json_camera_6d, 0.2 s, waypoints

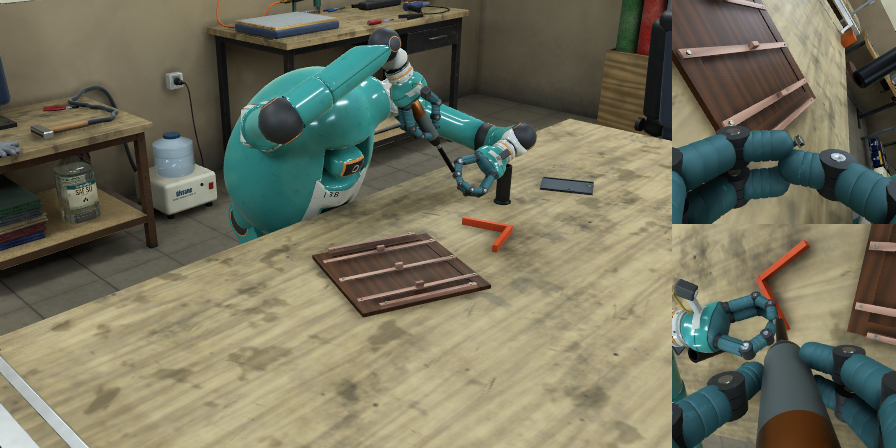R 217 -222 1749, 48 71 51, -72 66 -24, 20, tips 0 -19 145, 12 17 146, -12 20 147. L 306 -94 1868, -76 56 -34, -60 -80 2, 0, tips 0 6 129, 12 -4 130, -12 -4 131. Base. Camera 813, -1 -91 -41
{"right": {"position": [0.217, -0.222, 1.749], "rotation": [0.508, 0.254, -0.823, -0.716, 0.655, -0.239], "gripper": 0.020, "thumb": [0.000, -0.019, 0.145], "index": [0.012, 0.017, 0.146], "middle": [-0.012, 0.020, 0.147]}, "left": {"position": [0.306, -0.094, 1.868], "rotation": [0.260, -0.217, -0.941, -0.602, -0.798, 0.018], "gripper": 0.000, "thumb": [0.000, 0.006, 0.129], "index": [0.012, -0.004, 0.130], "middle": [-0.012, -0.004, 0.131]}, "base": [0.000, 0.000, 0.000]}

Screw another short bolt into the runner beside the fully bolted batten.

{"right": {"position": [0.220, -0.222, 1.765], "rotation": [0.515, 0.241, -0.823, -0.707, 0.661, -0.249], "gripper": 0.005, "thumb": [0.000, -0.002, 0.137], "index": [0.012, 0.004, 0.141], "middle": [-0.012, 0.003, 0.141]}, "left": {"position": [0.307, -0.094, 1.868], "rotation": [0.259, -0.218, -0.941, -0.602, -0.798, 0.019], "gripper": 0.000, "thumb": [0.000, 0.005, 0.128], "index": [0.012, -0.003, 0.130], "middle": [-0.012, -0.003, 0.130]}, "base": [0.000, 0.000, 0.000]}
